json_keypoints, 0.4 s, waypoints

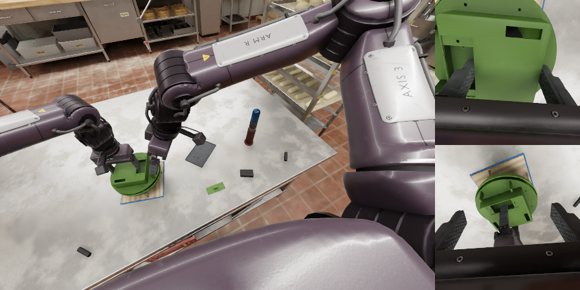R 444 58 261, 16 34 -93, -91 42 0, 110. L 520 218 126, 1 2 -100, 13 99 2, 80. Base. Head -18 53. Camera 127 -22 675, 57 -19 -80, -31 -95 0
{"right": {"points": [425.0, 17.6, 372.3, 502.7, 30.8, 260.9, 384.6, 85.1, 260.8]}, "left": {"points": [519.0, 216.1, 245.6, 526.6, 267.9, 126.7, 513.4, 168.9, 124.6]}, "base": [0.0, 0.0, 0.000], "head": [-0.317, 0.924]}

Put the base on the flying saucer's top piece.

{"right": {"points": [425.5, 18.1, 372.0, 503.2, 31.3, 260.6, 385.1, 85.6, 260.5]}, "left": {"points": [519.0, 216.0, 239.6, 526.0, 263.1, 120.6, 514.0, 173.7, 118.7]}, "base": [0.0, -0.2, 0.000]}
